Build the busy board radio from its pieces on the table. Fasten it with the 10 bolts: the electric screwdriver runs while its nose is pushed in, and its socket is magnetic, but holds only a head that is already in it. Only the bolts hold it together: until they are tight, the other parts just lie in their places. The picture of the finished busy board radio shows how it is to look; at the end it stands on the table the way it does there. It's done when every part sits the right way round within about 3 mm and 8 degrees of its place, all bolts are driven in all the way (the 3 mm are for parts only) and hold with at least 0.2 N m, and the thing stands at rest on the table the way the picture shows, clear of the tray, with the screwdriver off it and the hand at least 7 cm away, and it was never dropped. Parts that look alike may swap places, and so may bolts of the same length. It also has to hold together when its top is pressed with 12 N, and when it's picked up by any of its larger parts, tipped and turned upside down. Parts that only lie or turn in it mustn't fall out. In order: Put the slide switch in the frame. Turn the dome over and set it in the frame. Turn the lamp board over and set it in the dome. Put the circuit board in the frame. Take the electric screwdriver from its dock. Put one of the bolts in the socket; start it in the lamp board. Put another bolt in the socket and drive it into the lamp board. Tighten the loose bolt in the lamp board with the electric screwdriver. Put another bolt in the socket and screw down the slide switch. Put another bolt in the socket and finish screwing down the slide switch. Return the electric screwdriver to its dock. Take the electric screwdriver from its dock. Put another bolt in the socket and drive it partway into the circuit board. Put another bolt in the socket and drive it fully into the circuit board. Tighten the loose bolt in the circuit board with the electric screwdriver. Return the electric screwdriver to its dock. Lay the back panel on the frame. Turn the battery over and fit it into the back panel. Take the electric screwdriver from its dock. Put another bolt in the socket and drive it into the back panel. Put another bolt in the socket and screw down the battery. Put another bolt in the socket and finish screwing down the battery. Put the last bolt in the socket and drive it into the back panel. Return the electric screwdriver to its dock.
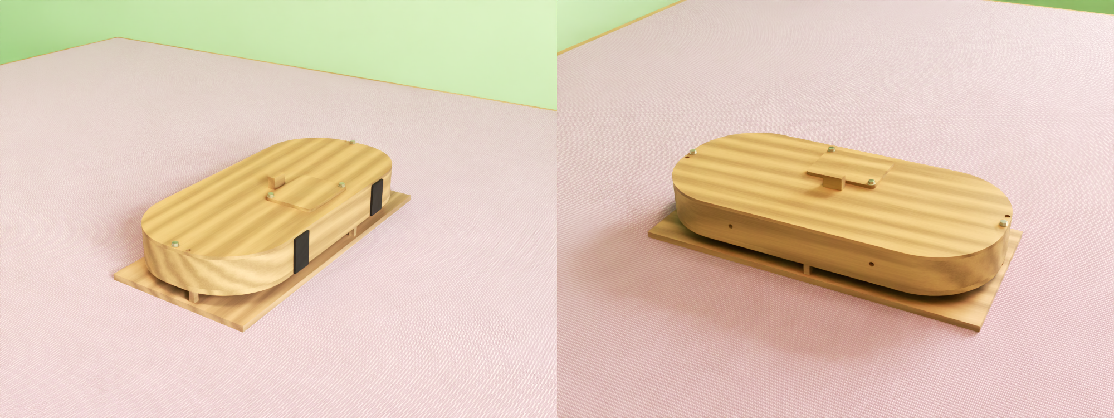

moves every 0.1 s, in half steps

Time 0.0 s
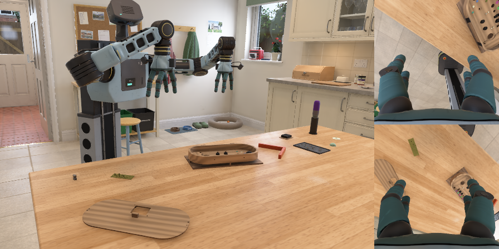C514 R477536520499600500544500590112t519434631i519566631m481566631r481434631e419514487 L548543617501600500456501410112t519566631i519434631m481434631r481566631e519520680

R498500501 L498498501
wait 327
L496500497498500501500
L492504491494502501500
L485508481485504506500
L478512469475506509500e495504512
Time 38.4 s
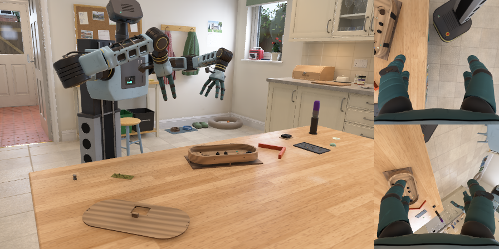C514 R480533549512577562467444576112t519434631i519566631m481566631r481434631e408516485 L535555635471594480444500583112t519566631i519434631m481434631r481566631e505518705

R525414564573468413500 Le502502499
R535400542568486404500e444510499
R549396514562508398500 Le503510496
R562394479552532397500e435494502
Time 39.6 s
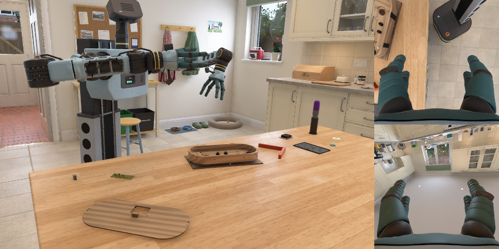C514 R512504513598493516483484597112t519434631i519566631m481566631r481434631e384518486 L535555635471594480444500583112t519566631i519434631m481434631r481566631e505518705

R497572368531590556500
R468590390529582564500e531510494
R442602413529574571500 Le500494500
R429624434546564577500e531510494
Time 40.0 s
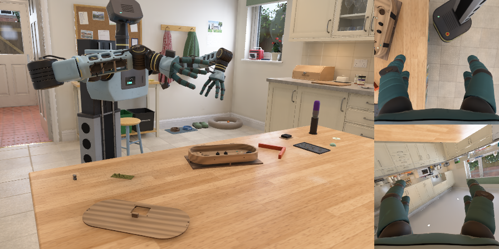C514 R509520492591528469538471588112t519434631i519566631m481566631r481434631e388519486 L535555635471594480444500583112t519566631i519434631m481434631r481566631e505519705

R424642455572556579500 Le500490500
R421652478590552575500
R418634505597550571500
R413610526591546568500
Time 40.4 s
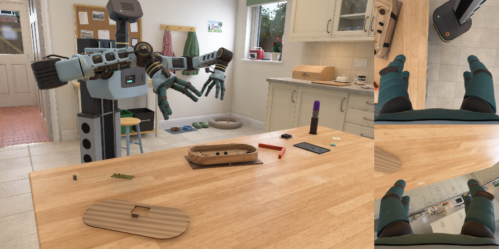C514 R497542486562571468572464559112t519434631i519566631m481566631r481434631e391518485 L535555635471594480444500583112t519566631i519434631m481434631r481566631e505518705

R416578543585540565500e526500497
R420550550574534559500 Le502500499
R426528553567528554500e520492498
R434514551557522548500 Le503508498
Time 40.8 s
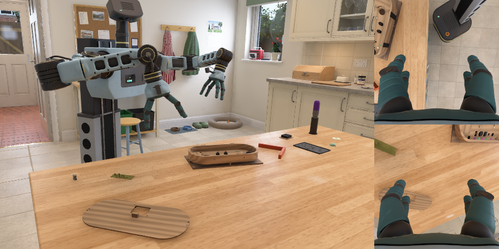C514 R480556495523597503595477521112t519434631i519566631m481566631r481434631e394519485 L535555635471594480444500583112t519566631i519434631m481434631r481566631e505517705

R447500544549518542500e517488497
R454494537541514537500 Le503510498
R465486531535510529500e511486499
R474488524525506520500 Le502506499
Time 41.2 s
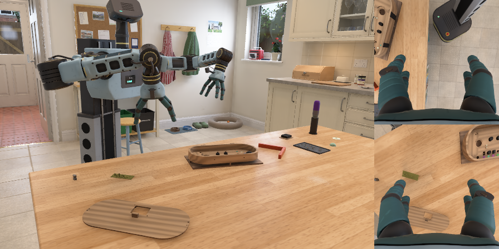C514 R472556502505597525599493509112t519434631i519566631m481566631r481434631e396519485 L535555635471594480444500583112t519566631i519434631m481434631r481566631e505517705

R484490516517504514500e506488499
R489496509 Le503510496
hold
hold
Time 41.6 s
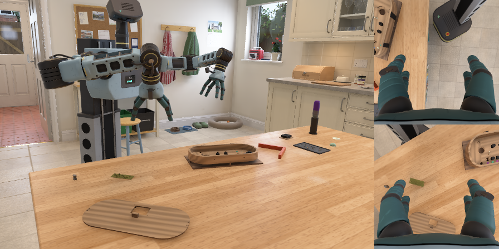C514 R470554505498594534600500507112t519434631i519566631m481566631r481434631e396518485 L535555635471594480444500583112t519566631i519434631m481434631r481566631e505518705

hold
hold
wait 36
B499497496
B494490483
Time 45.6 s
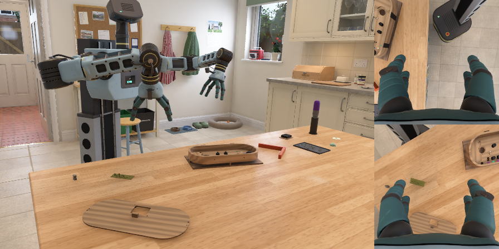C514 R468554504498594534600500506112t519434631i519566631m481566631r481434631e396518484 L535555633471594480445500583112t519566631i519434631m481434631r481566631e505518704

R497500499 B488479464
B482469448
B479463438
B477462435
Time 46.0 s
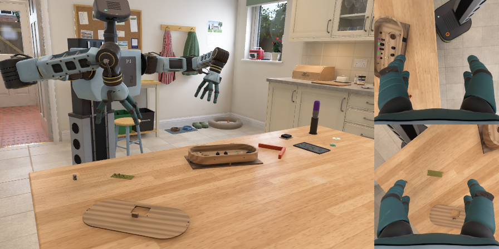C514 R438554488503594534600500490112t519434631i519566631m481566631r481434631e368518481 L523554606469594485458500591112t519566631i519434631m481434631r481566631e505518684

B479464439
B483470450
B488480465
B494490482
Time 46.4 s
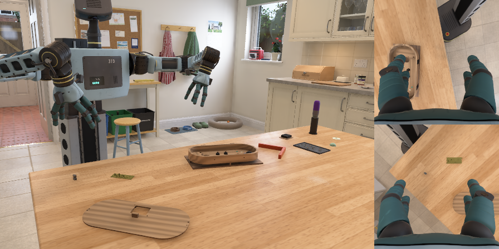C514 R412554479508594534598500478112t519434631i519566631m481566631r481434631e337518481 L510554586467594490469500595112t519566631i519434631m481434631r481566631e502518662

B497492486
B497484475
B493471457
B490461443
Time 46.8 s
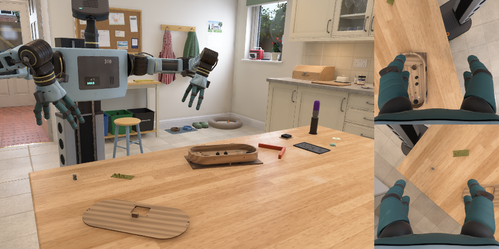C514 R400554476509594533596501471112t519434631i519566631m481566631r481434631e322518481 L506556575465593491476500597112t519566631i519434631m481434631r481566631e500518650

B488457436
B488458436
B490463444
B493472457
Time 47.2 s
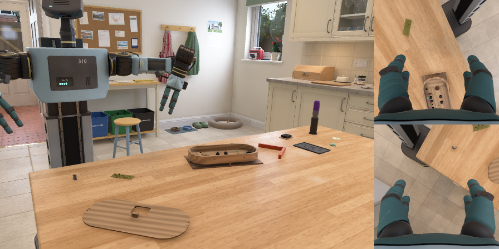C514 R356554465516594531588500453112t519434631i519566631m481566631r481434631e287518486 L479554542466594498495500600112t519566631i519434631m481434631r481566631e492518620

B496484475
hold
hold
hold
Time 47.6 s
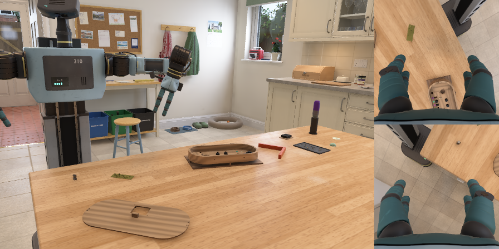C514 R351554465517594530587500451112t519434631i519566631m481566631r481434631e279518488 L477555538465594499498500600112t519566631i519434631m481434631r481566631e489518613

hold
hold
hold
hold
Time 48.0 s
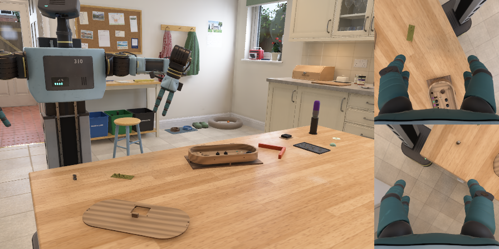C514 R351554465517594530587500451112t519434631i519566631m481566631r481434631e279518488 L476555538465594499498500600112t519566631i519434631m481434631r481566631e489518613

hold
hold
hold
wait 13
L495502498t500488500i500512500m500512500r500488500
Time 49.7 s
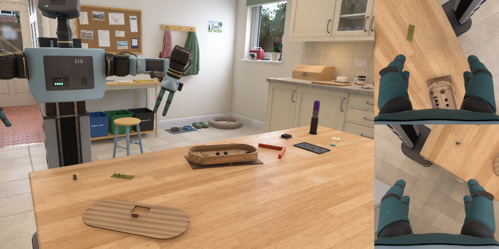C514 R351554465517594530587500451112t519434631i519566631m481566631r481434631e279518488 L476555538465594499498500600112t519566631i519434631m481434631r481566631e489518613

L488508495499500498500
L473518485500500496500t500489500i500511500m500511500r500489500
L458530473501500493500t500490499i500510499m500510499r500490499
L439542461500500491500t500489500i500511500m500511500r500489500
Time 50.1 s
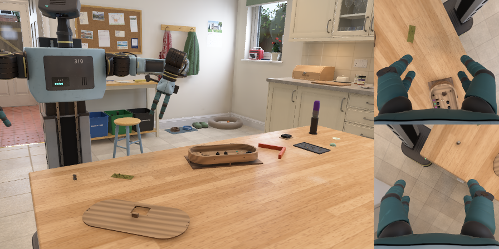C514 R351554465517594530587500451112t519434631i519566631m481566631r481434631e279518488 L472558535468595500498500600086t519551631i519448631m481448631r481552631e490519611

L423554449500500488500t500489500i500511500m500511500r500489500
L414564445499500487500t500488500i500512500m500512500r500488500
L410568445498500485500t500488500i500511500m500511500r500489500
L411568447498500485500t500488500i500511500m500511500r500489500
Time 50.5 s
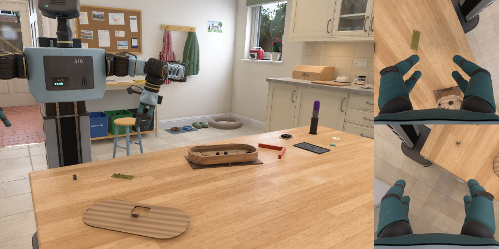C514 R351554465517594530587500451112t519434631i519566631m481566631r481434631e279518488 L459568526475597500498499600062t519538631i519460631m481460631r481540631e490523600

L412568449498500485500t500488500i500512500m500512500r500488500e488526417
L411568447497500486500t500488500i500512500m500512500r500488500
L409570444497500486500t500488500i500512500m500512500r500488500
L405572441498500485500t500495500i500512500m500512500r500487500
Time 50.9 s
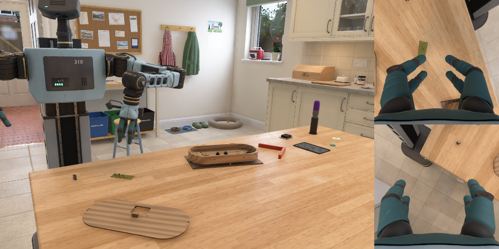C514 R351554465517594530587500451112t519434631i519566631m481566631r481434631e279518488 L442582516485599500499500600032t519522631i519474631m481474631r481526631e487528585

L406574438498500485500t500494500i500506500m500506500r500494500
L406574438498500485500i500506500m500506500r500494500
L405572441497500486500t500495499i500506498m500506498r500494498
L411566447497500486500t500488496i500518494m500518494r500482494e429526411
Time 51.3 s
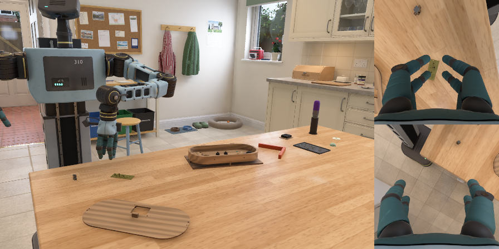C514 R351554465517594530587500451112t519434631i519566631m481566631r481434631e279518488 L426594505493600501499499600019t519517631i519482631m481482631r481518631e477534567

L422556455498500488500t500501500i500502500m500502500r500499500
L437542465497500490500t500503501i500498501m500498501
L455530477496500493500t500506502
L474518487
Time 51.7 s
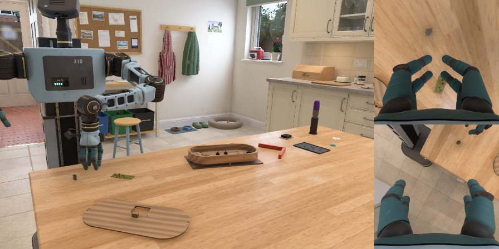C514 R350554465517594530587500451112t519434631i519566631m481566631r481434631e279518488 L416602498499600500499500600018t519518631i519483631m481483631r481517631e467537556

L488508495
hold
hold
hold
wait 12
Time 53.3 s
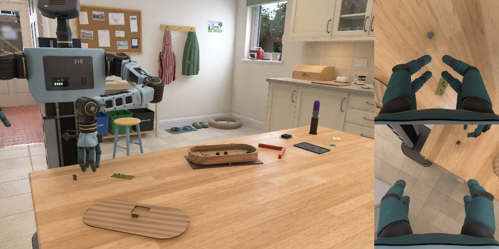C514 R351554465517594530587500451112t519434631i519566631m481566631r481434631e279518488 L415602498499600499499501600019t519518631i519482631m481482631r481518631e465538555

L501500502500498500500t500498500i500502500m500502500r500497500
L493500499500490500500t500495500i500504500m500504500r500495500
L480500493499478503500r500495500
L458500482495456507500t500495500i500504500m500504500r500495500
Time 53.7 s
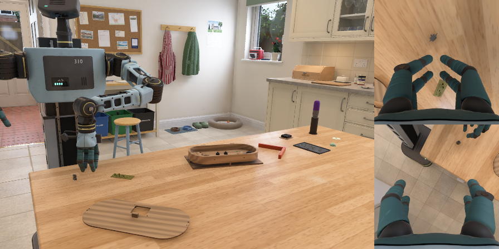C514 R351554465517594530587500451112t519434631i519566631m481566631r481434631e279518488 L413602497499600499491501600012t519513631i519486631m481486631r481514631e464539554

L437504473492434511500t500495500i500504500m500504500r500495500
L422504468492416514500t500495500i500504500m500504500r500495500
L416504465493410516500t500495500i500504500m500504500r500495500e447524475
L428506469494420515500t500495500i500505500m500505500r500495500
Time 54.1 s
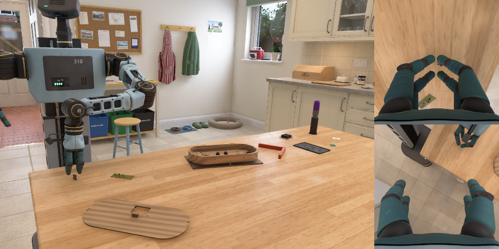C514 R351554465517594530587500451112t519434631i519566631m481566631r481434631e279518488 L400603491493600493446502584002t519508631i519490631m481490631r481508631e457543551

L447512479495438512500t500496500r500495500
L473516492496462509500t500497500i500505500m500505500
L493518504t500498499i500502499m500502499r500497499
L505512509t500489495i500515493m500515493r500485492
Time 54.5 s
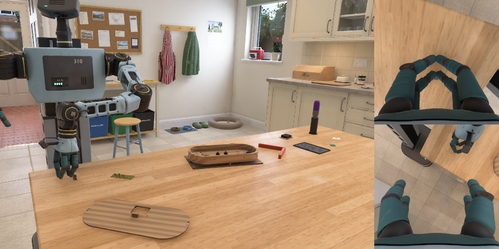C514 R351554465517594530587500451112t519434631i519566631m481566631r481434631e279518488 L395606489490599490428500570000t519505631i519492631m481492631r481506632e453546550

L509508511t500479488i500529481m500529481r500470480
L509502511t500472480i500540467m500539467r500460466
L510500513t500472480i500540467m500539467r500460466
L511498512t500473480
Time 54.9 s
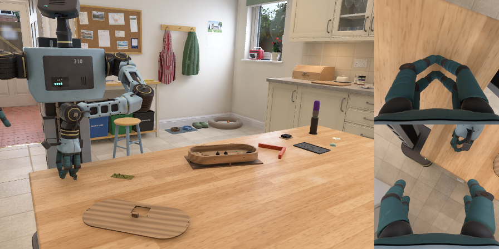C514 R351554465517594530587500451112t519434631i519566631m481566631r481434631e279518488 L396607491490599490428500570000t519502630i519493631m481494630r481504631e454546551

L513496511r500461466
L514490513502500499500t500474481
L516486516503500496500
L522486527504500495500t500479485i500535473m500533474r500467473
